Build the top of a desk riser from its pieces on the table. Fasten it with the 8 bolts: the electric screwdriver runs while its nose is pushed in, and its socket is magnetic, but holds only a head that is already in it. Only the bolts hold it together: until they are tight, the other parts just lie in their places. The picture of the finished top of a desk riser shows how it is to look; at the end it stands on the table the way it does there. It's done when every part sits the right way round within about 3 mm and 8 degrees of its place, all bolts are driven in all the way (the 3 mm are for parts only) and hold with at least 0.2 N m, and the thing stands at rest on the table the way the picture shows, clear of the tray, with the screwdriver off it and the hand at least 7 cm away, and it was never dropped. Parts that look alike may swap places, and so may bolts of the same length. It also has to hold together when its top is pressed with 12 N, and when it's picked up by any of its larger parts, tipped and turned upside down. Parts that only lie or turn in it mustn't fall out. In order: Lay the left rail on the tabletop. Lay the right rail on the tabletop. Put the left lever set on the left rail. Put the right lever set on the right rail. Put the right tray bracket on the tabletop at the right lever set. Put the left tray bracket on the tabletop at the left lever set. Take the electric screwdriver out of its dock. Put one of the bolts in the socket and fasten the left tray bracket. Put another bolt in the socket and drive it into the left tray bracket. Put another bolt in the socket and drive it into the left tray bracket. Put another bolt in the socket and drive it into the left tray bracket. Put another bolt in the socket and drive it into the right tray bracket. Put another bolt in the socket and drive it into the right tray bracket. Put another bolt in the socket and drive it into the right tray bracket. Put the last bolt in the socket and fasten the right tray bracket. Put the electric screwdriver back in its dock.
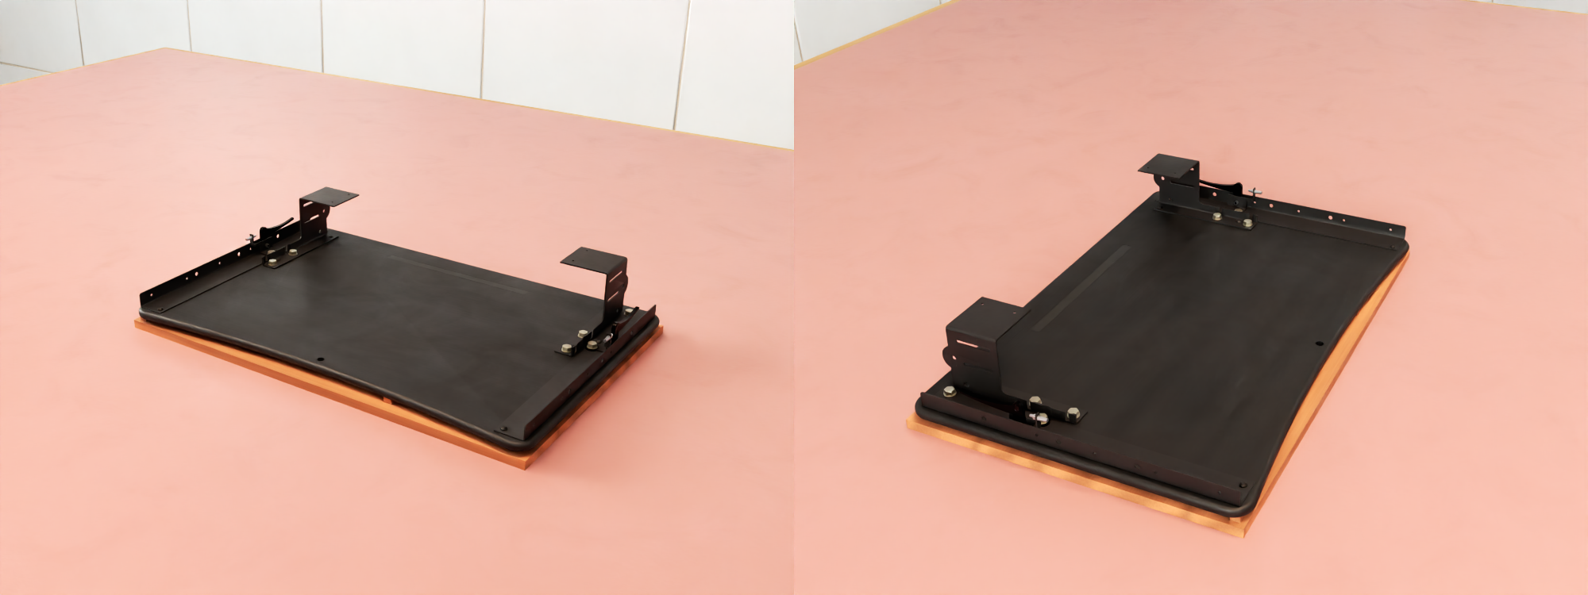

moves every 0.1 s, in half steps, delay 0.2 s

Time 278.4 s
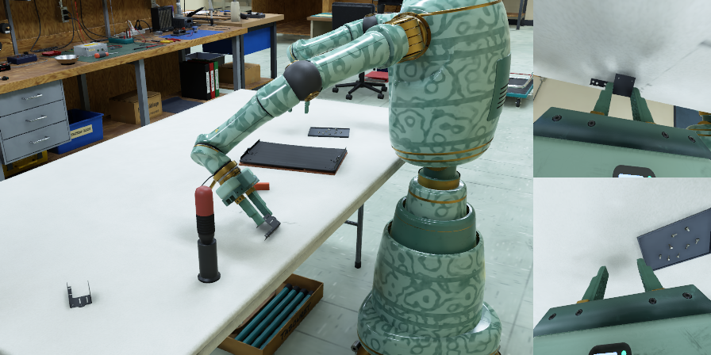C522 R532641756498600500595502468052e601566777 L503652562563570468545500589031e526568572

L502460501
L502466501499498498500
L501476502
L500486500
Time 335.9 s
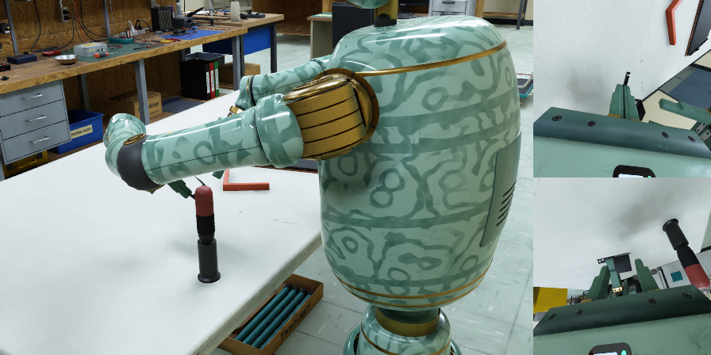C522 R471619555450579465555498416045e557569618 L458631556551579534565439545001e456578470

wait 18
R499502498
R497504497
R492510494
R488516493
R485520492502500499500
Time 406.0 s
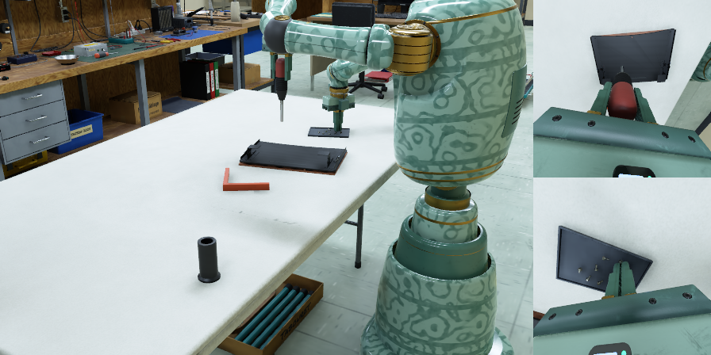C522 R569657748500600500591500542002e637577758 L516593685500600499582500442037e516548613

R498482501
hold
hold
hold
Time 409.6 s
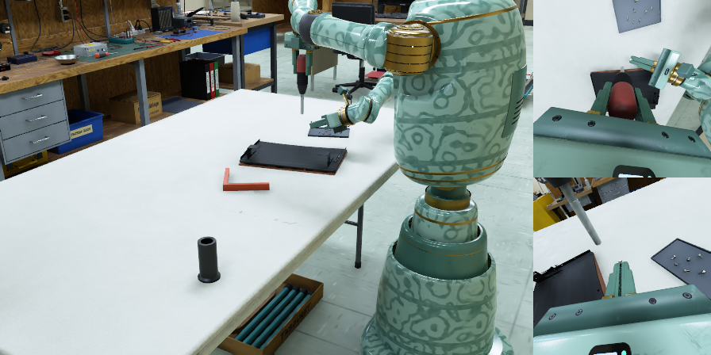C522 R541641716426539554561507579002e622600742 L534595714500600499582500442037e539548642

R478496504
R483498507
R491498507
hold
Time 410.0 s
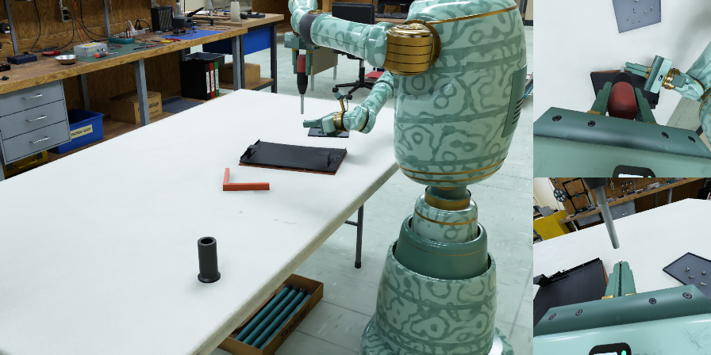C522 R535639713421523557559501581002e617601738 L534595714500600499582500442037e539548642

hold
hold
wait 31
L502500499
L501508498
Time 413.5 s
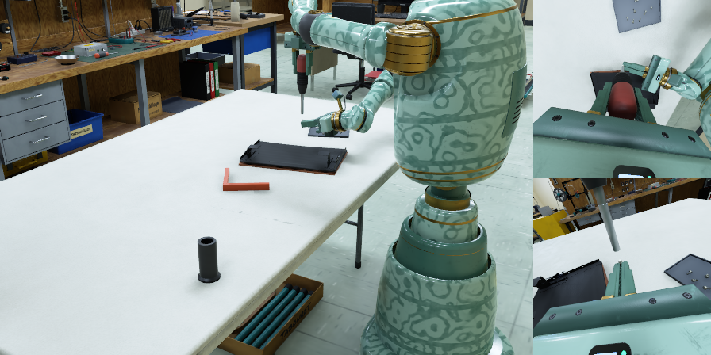C522 R533639714421523557559501581002e617600738 L534595714500600499582500442037e539548642

L501514498
L501516498
L501514498500502500500
L502508499
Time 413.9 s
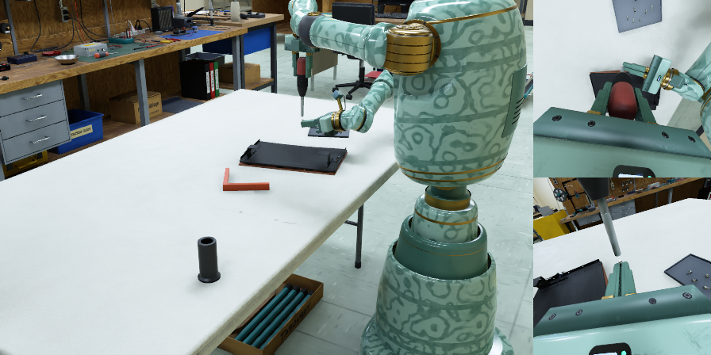C522 R533639714421523557559501581002e617600738 L534598714500600499582500442037e538550642

L502502499
L501500498
L501500498
hold
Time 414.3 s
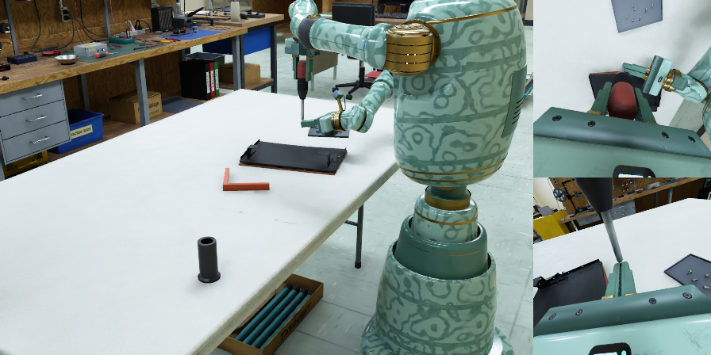C522 R533639714421523557559501581002e617600738 L534600714500600499581500441037e538551642

hold
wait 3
L502498499500498500500
R500496500502500501500 L501498498500480500500
L501498498500456500500
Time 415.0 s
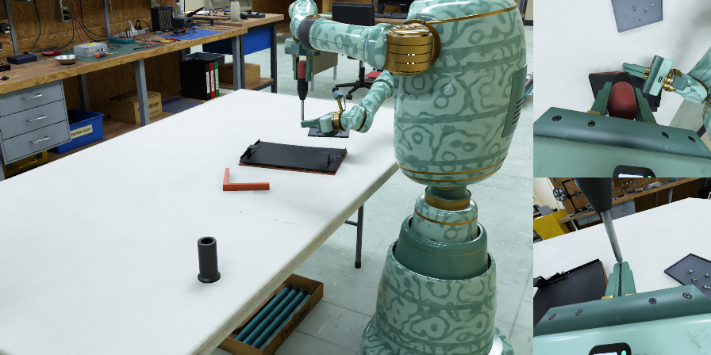C522 R533639714421523557559501581002e617600738 L534600714500600499581500442037e538551642

L501498498500444500500
L501498498500442500500
L503498497500442500500
L503498497500442500500
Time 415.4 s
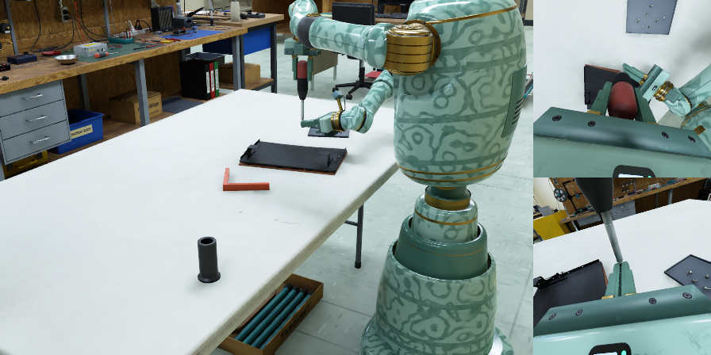C522 R533639714421522557559501581002e617600738 L534600714500600499595500470037e538550641

L503498497500442500500
L504498499500442500500
L504498499499442498500
L504496499499442498500
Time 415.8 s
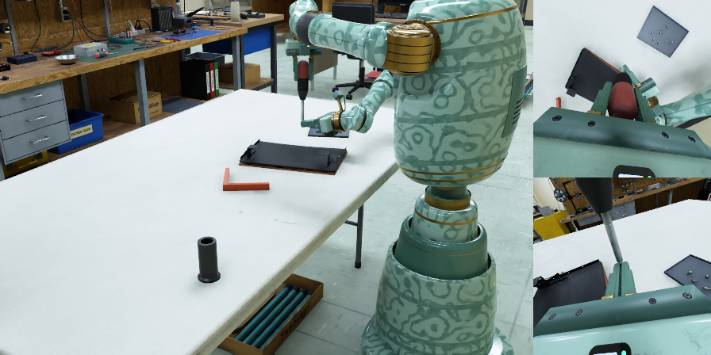C522 R533639714421522557559501581002e617600738 L534600714500600500599500513037e537549641

L504496499499442498500
L504496499500442500500
L502496499500444500500
L501496498499444498500
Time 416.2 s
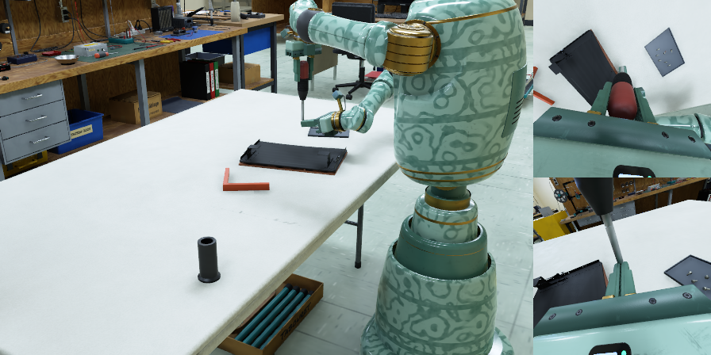C522 R533638714421522557559501581001e617601738 L534600714500600500584500554037e537547641

L501496498499462498500
L502494499500484500500
hold
L502494499
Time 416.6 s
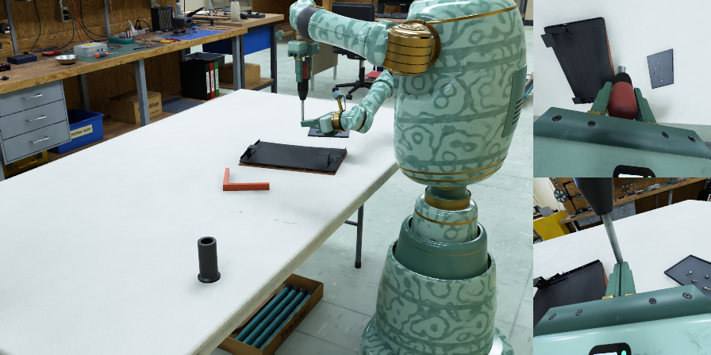C522 R533638714421522557559501581001e617601738 L534600714501600501562499578037e537545640

hold
hold
hold
hold
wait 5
